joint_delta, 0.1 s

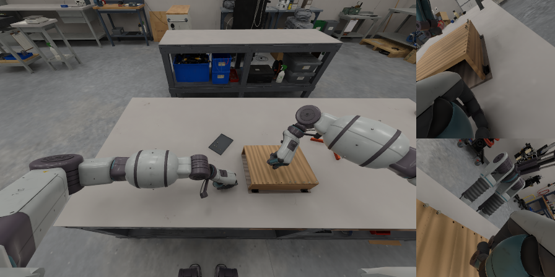R joints 62 65 -57 105 113 -87 -132, 515 -289 130, 15 38 -91, -91 41 2, 0, tips 47 79 126, 30 52 79, 8 50 81. L joints 71 36 -93 116 46 -42 8, 443 -89 -3, 1 -4 -100, -19 98 -4, 0, tips 24 -49 131, 28 -67 133, 9 -55 81. Torso joints 507. Base. Head 0 50. Camera 174 0 712, 64 0 -77, 0 -100 0

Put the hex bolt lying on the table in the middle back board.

R500500500501500501500500t500501500i500500501m500500500 L485500516500502491487500t500500500i500500500m500500500
